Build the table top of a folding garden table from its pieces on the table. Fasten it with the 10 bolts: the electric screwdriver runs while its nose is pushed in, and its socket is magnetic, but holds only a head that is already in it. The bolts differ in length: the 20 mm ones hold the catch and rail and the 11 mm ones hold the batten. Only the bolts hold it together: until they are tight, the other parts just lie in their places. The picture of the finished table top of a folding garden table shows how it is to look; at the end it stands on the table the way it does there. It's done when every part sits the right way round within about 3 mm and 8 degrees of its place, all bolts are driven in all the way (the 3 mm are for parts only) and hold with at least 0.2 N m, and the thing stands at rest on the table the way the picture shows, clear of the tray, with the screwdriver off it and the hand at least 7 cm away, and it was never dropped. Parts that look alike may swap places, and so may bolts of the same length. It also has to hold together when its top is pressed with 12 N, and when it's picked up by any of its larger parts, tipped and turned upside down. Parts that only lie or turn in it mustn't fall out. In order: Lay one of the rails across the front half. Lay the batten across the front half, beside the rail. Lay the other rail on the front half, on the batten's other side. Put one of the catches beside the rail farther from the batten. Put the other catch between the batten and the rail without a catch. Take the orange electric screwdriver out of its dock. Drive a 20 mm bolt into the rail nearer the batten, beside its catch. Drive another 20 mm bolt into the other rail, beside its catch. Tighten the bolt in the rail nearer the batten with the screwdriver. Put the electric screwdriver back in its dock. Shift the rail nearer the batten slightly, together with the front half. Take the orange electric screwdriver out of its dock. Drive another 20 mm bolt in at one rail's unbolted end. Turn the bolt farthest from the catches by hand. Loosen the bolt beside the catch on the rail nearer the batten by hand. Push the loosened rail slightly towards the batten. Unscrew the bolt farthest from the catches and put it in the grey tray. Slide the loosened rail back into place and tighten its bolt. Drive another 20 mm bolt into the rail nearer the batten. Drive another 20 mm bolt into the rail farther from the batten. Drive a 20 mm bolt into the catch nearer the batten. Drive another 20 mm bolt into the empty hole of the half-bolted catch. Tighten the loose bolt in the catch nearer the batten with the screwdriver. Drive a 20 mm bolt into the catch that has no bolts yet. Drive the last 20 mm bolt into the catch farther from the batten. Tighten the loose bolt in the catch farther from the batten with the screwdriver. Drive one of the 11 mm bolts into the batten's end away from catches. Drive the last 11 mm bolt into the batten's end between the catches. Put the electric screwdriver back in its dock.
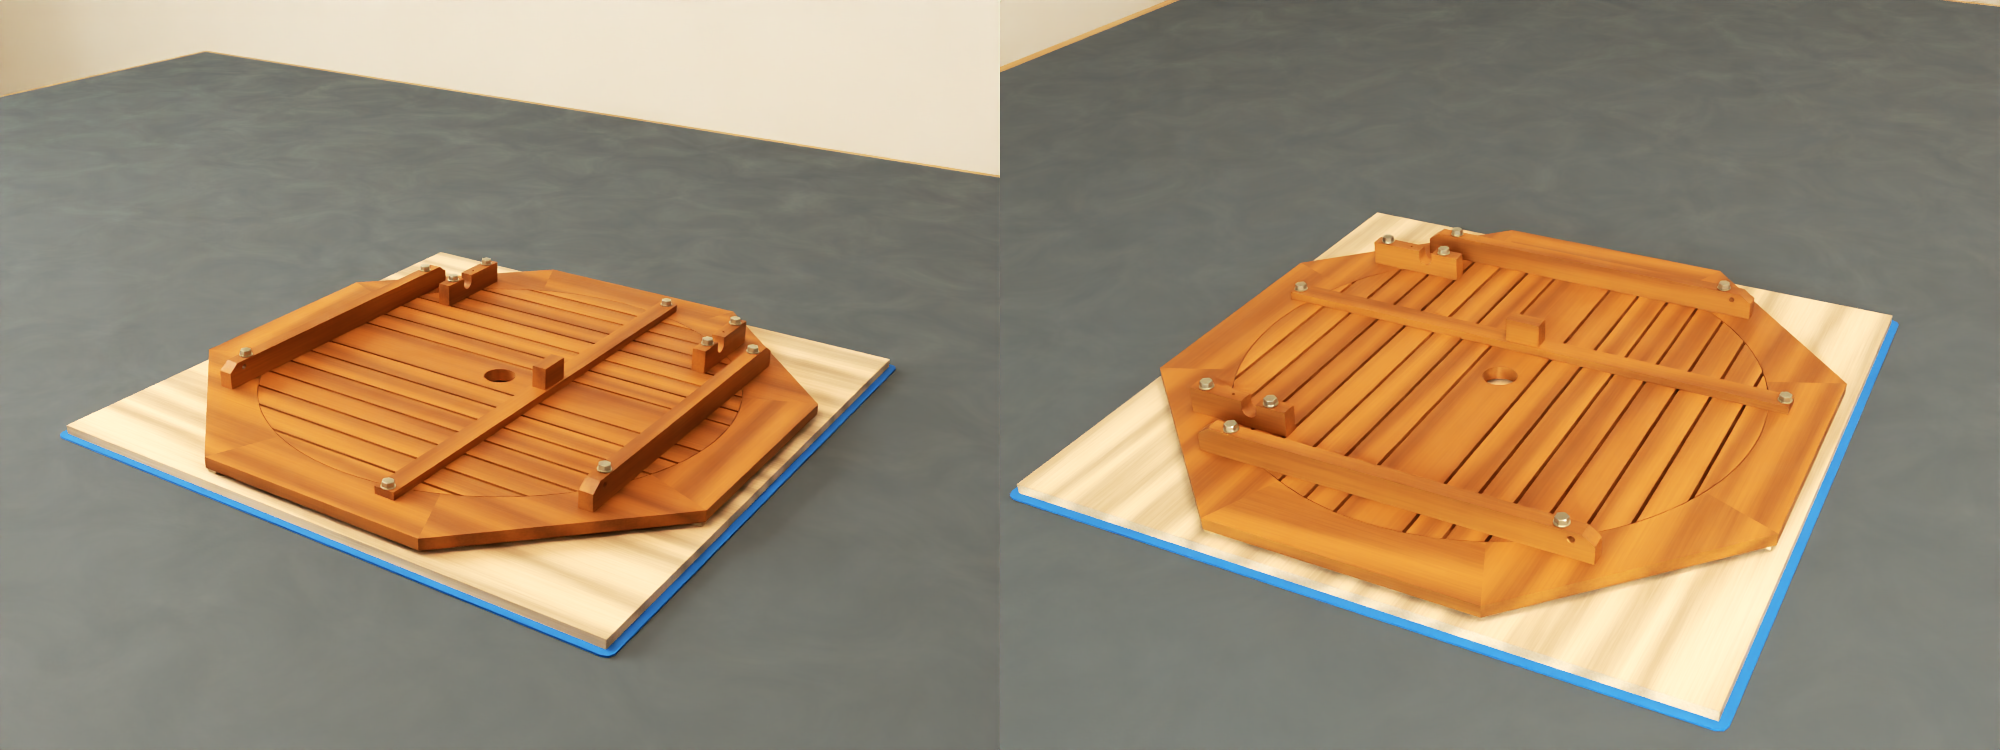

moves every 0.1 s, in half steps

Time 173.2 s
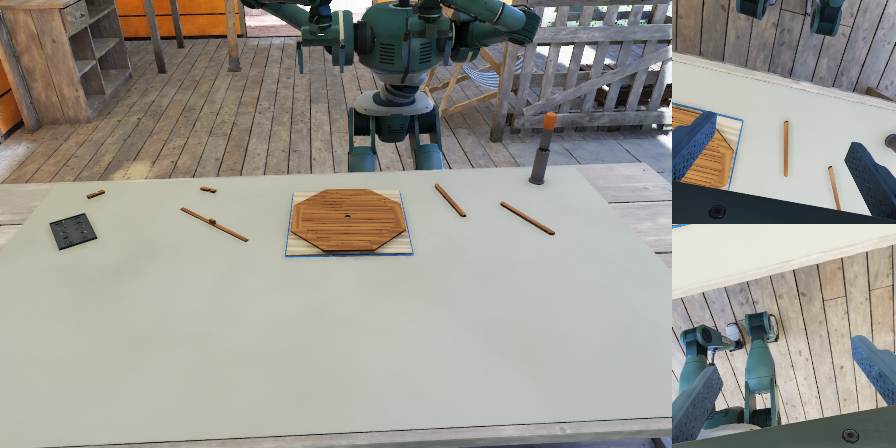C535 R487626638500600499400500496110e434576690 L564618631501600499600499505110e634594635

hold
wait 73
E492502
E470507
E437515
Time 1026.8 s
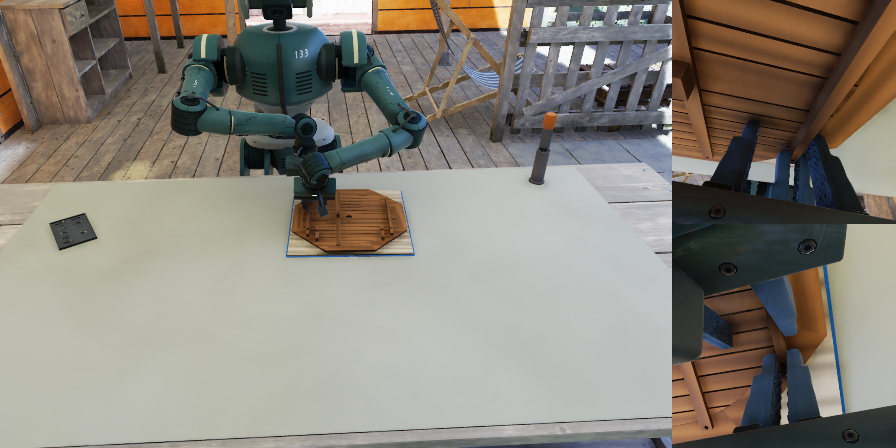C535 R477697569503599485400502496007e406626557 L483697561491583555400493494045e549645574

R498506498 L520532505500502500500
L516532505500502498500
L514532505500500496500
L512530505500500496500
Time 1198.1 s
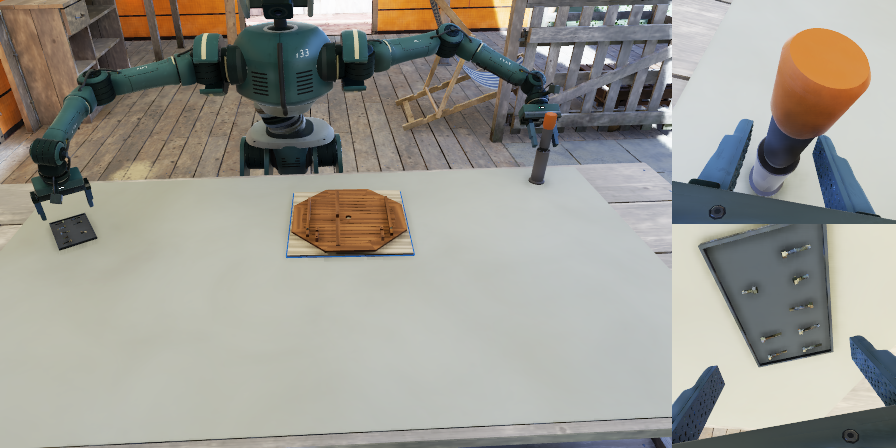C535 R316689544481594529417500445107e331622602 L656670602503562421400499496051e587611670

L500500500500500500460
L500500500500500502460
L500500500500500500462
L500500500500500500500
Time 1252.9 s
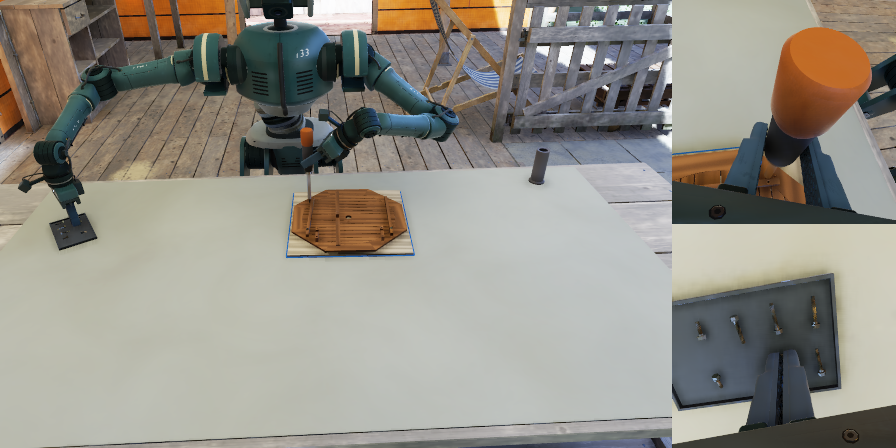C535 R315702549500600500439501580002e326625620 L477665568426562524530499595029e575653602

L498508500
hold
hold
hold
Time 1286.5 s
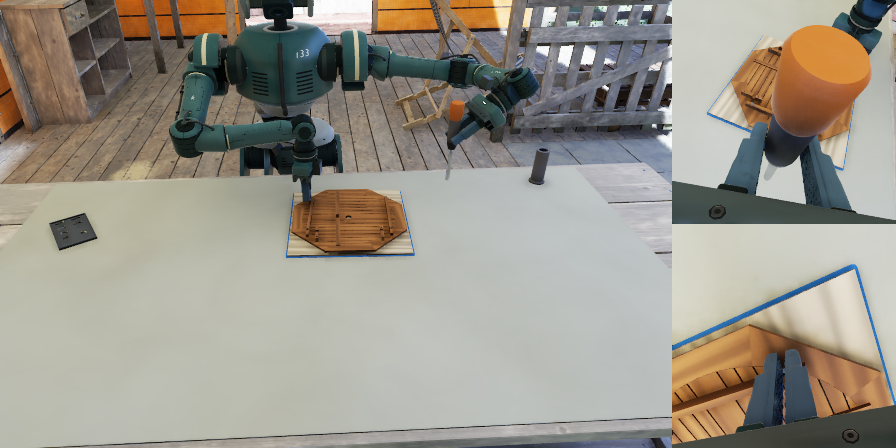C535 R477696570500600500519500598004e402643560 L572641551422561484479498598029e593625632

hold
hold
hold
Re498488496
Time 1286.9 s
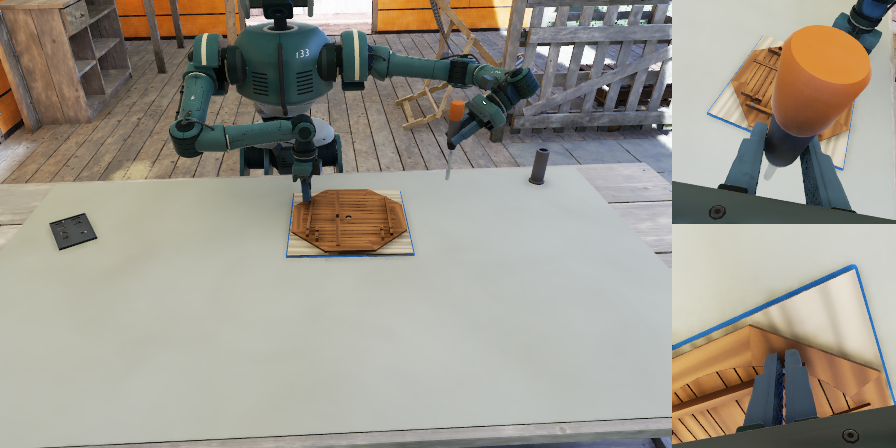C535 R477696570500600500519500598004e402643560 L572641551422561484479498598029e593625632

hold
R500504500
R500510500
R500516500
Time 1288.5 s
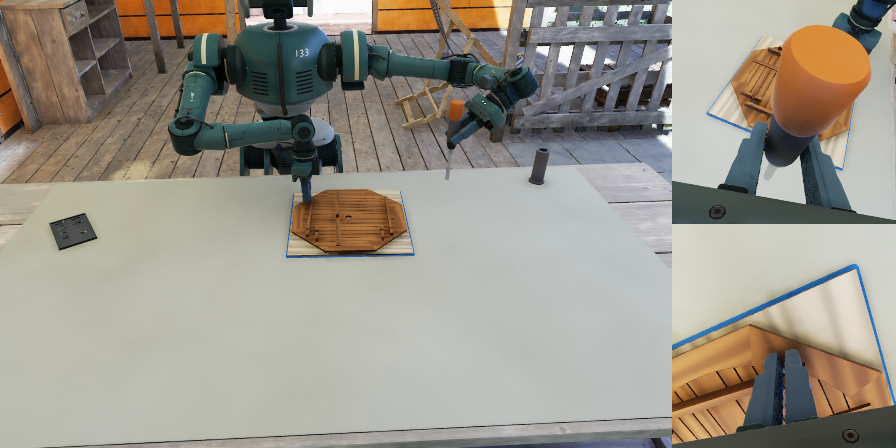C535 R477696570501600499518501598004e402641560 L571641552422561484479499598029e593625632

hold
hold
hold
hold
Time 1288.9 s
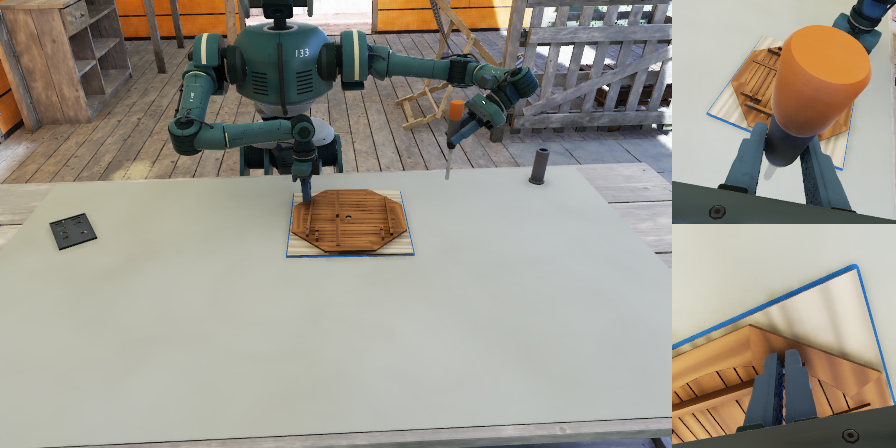C535 R477696570501600499518501598004e402641560 L571641552422561484479499598029e593625632

hold
Re502504502
hold
hold
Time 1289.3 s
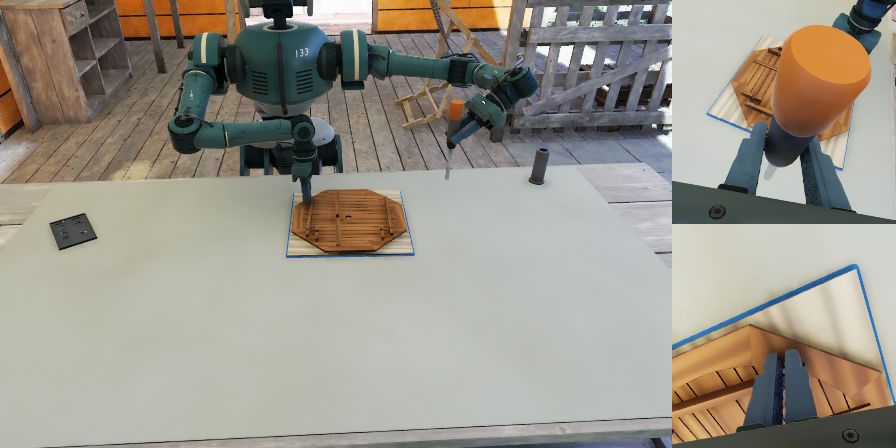C535 R477696570501600499518501598004e402640560 L571641552422561484479499598029e593624632

R498534500502498502500
R498536500502492502500
R498536500502488502500
R498534500502488502500
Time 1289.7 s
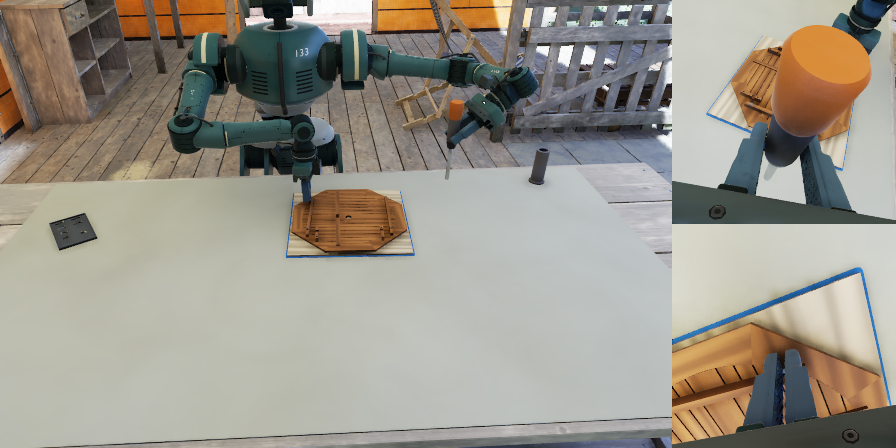C535 R477696570501600499513501599004e402640560 L571641552422561484479499598029e593624632

hold
hold
R498536500502498502500
hold
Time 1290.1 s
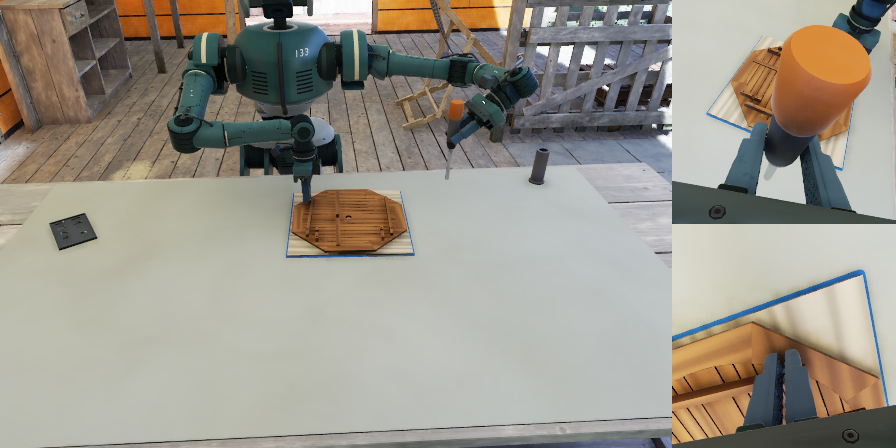C535 R477696570501600499511501599004e402639559 L571641552422561484479499598029e593624632

hold
hold
hold
hold
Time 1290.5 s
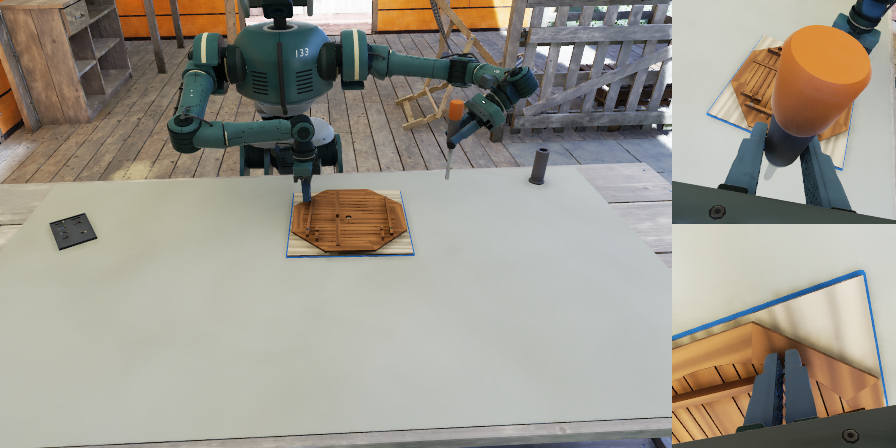C535 R477696570501600499510501599004e402639559 L571641552422561484479499598029e593624632

hold
hold
R498536500502498504500
R498534500502492504500
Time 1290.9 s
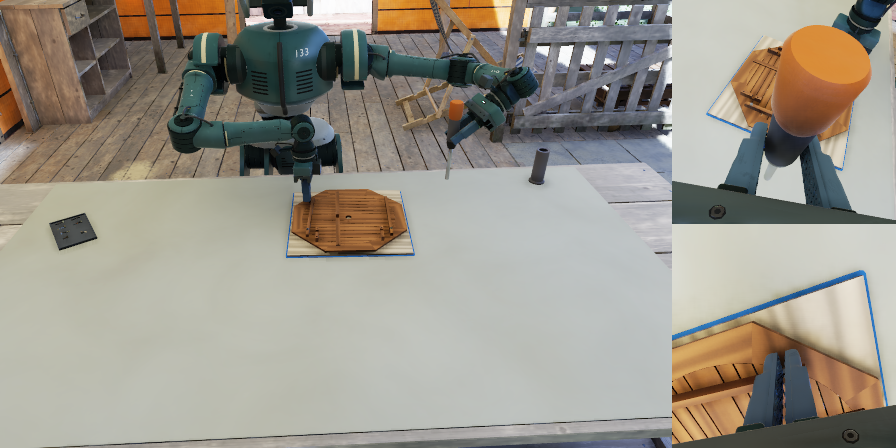C535 R477696570501600499509501600004e402639559 L571641552422561484479499598029e593624632

R498536500502488502500
R498536500502488502500
R498534500502490502500
hold
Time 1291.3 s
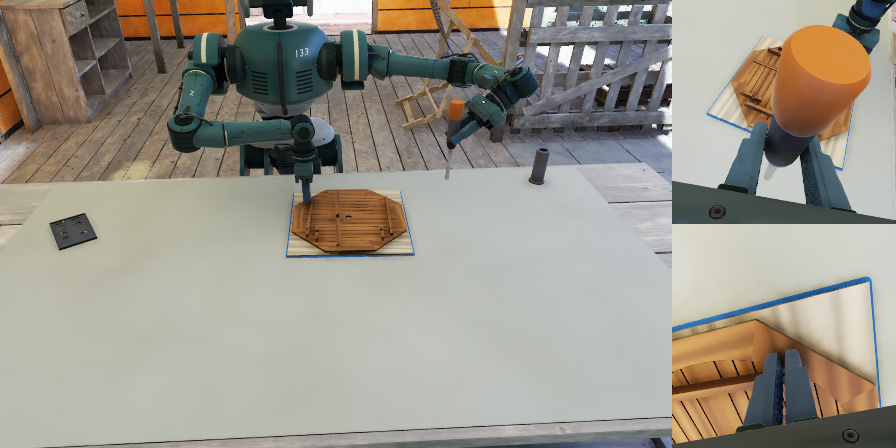C535 R477696569501600499502501600004e402639559 L571641552422561484479499598029e593624632

R498536500
hold
hold
hold
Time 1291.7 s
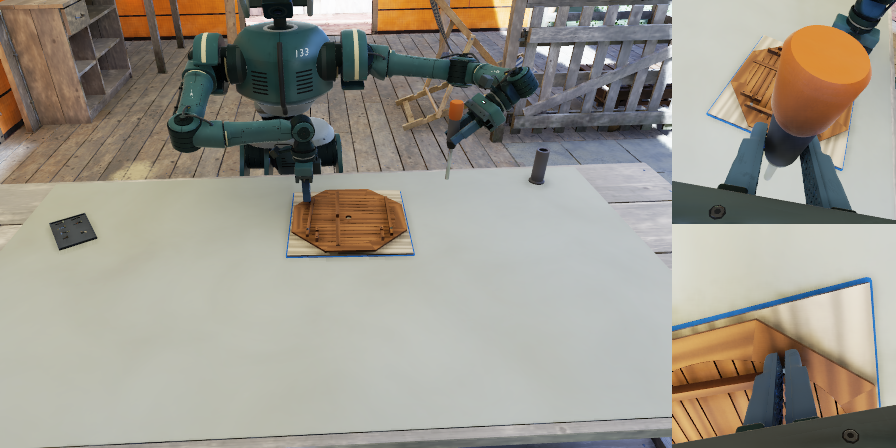C535 R477696569501600499501501600004e402639559 L571641552422561484479499598029e593624632

hold
hold
hold
Re504508502
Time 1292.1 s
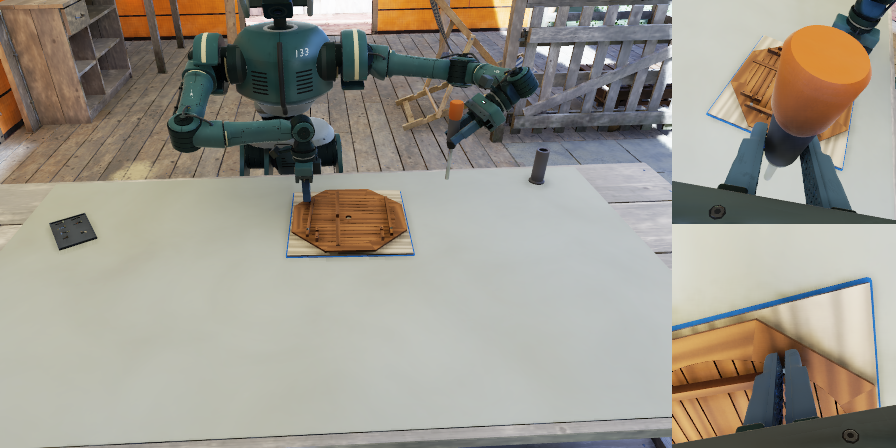C535 R477696569501600499501501600004e402639559 L571641552422561484479499598029e593624632

hold
R498536500502498502500
R498536500502492502500
R498536500502488502500
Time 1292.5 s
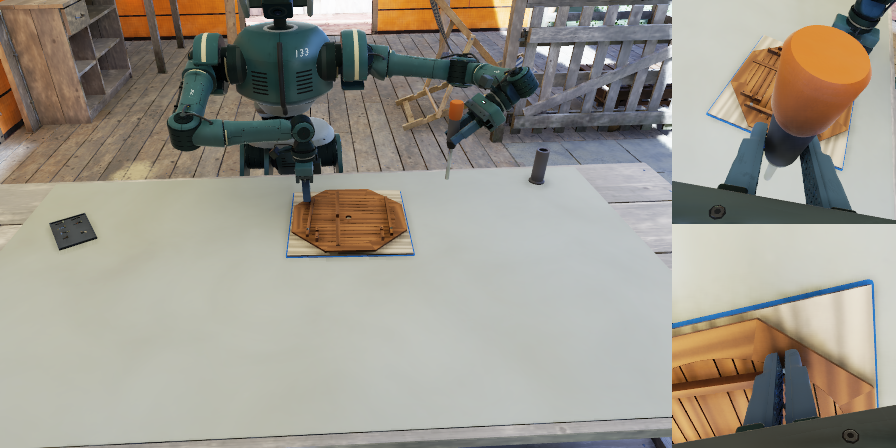C535 R477696569501600499498501600004e402638559 L571641552422561484479499598029e593624632

R498536500500488502500
R498536500502492504500
R498534500502496504500
hold
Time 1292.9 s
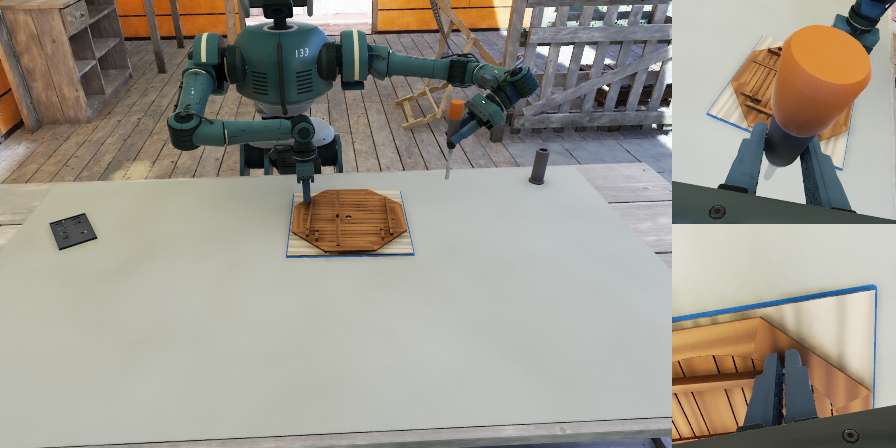C535 R477696569501600499493501600004e402637559 L571641552422561484479499598029e593624632

R498536500
hold
hold
hold
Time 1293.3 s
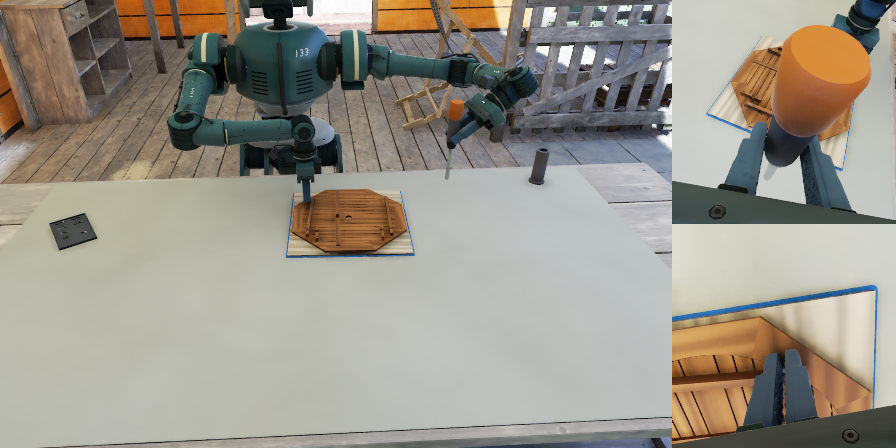C535 R477696569501600499492501600004e402637559 L571641552422561484479499598029e593624632

hold
hold
hold
hold
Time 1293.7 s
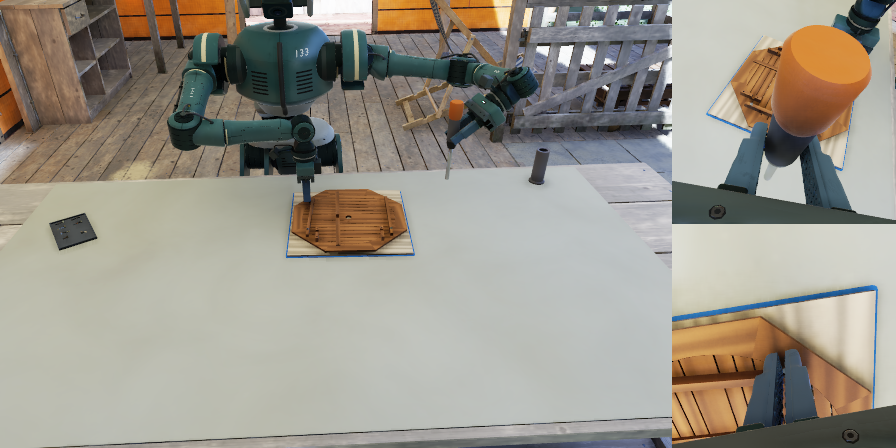C535 R477696569501600499492501600004e402637559 L571641552422561484479499598029e593624632

hold
hold
hold
hold
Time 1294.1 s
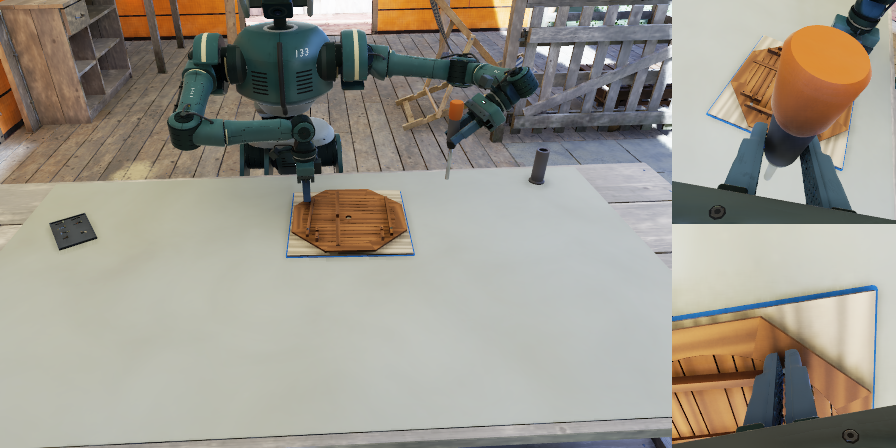C535 R477696569501600499492501600004e402637559 L571641552422561484479499598029e593624632

hold
hold
hold
hold
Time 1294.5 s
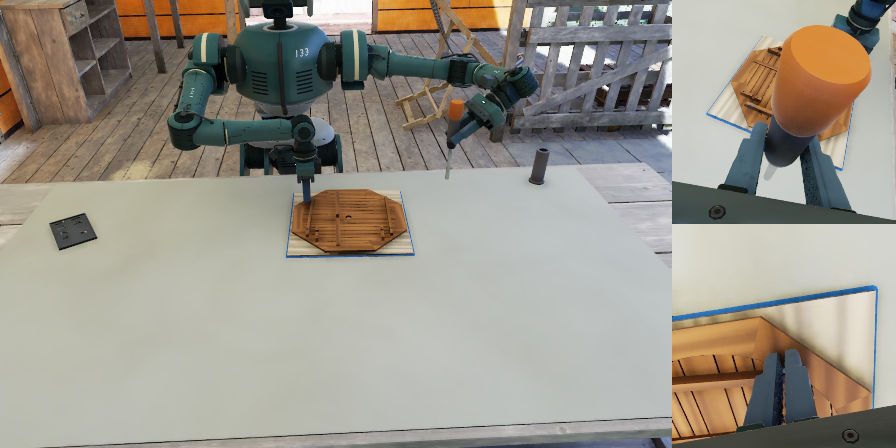C535 R477696569500600499492501600004e402637559 L571641552422561484479499598029e593624632

hold
hold
hold
hold
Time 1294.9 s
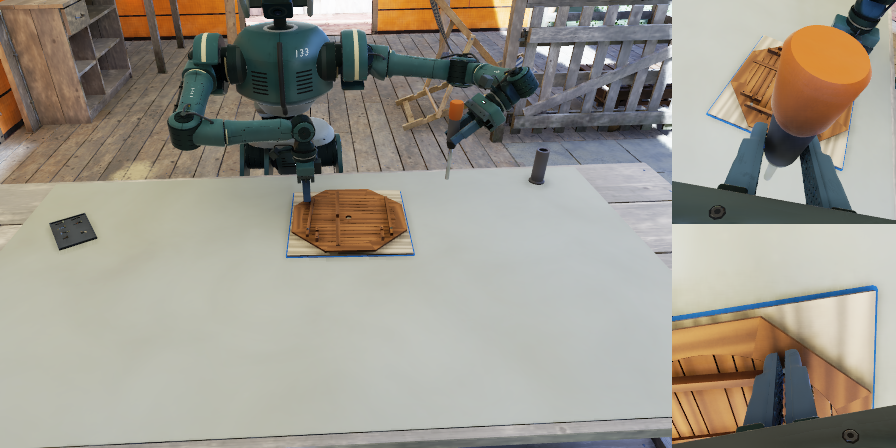C535 R477696569501600499492501600004e402637559 L571641552422561484479499598029e593624632

hold
hold
hold
hold
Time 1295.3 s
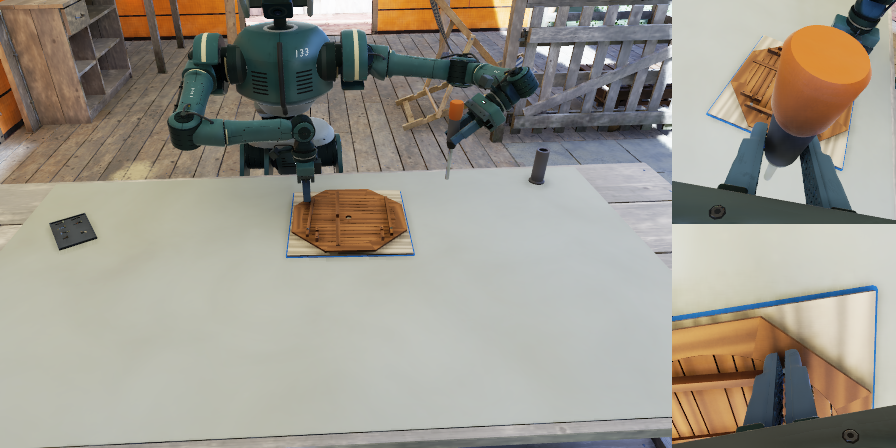C535 R477696569500600499492501600004e402637559 L571641552422561484479499598029e593624632

hold
hold
hold
hold
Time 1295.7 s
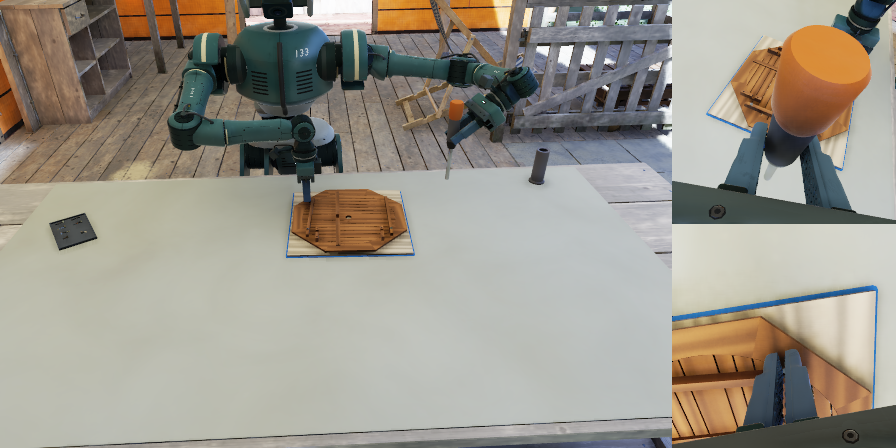C535 R477696569500600499492501600004e402637559 L571641552422561484479499598029e593624632

hold
hold
hold
hold
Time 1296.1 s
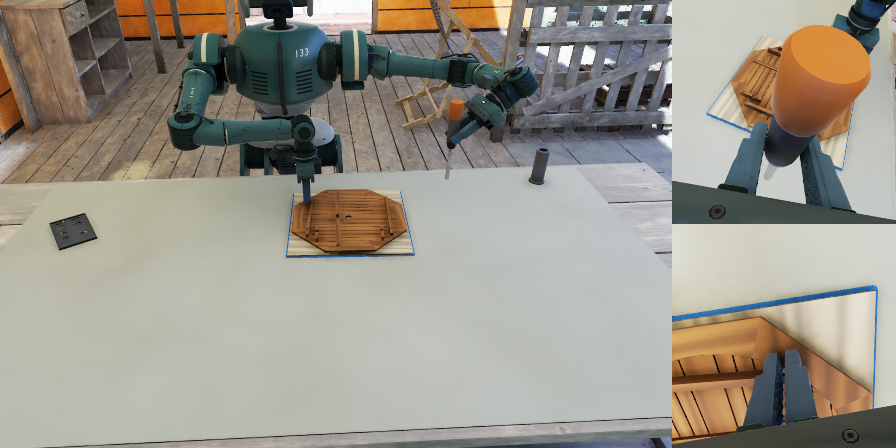C535 R477696569500600499492501600004e402637559 L571641552422561484479499598029e593624632

hold
hold
hold
hold
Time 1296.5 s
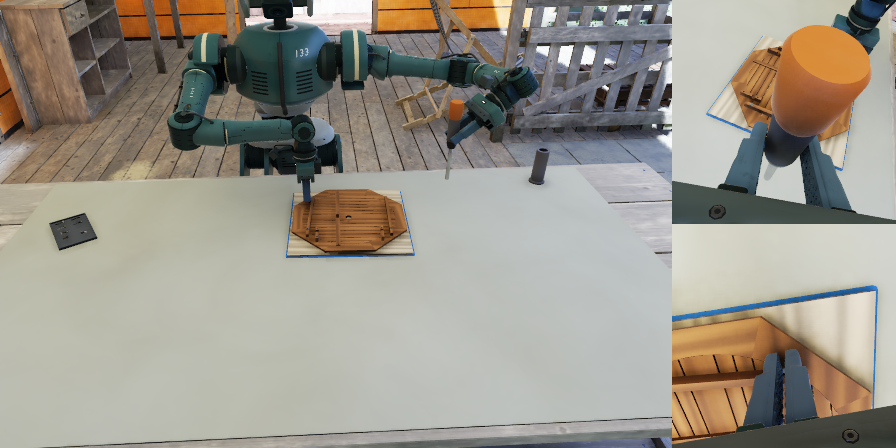C535 R477696569501600499492501600004e402637559 L571641552422561484479499598029e593624632

hold
hold
R498536502502502502500
hold
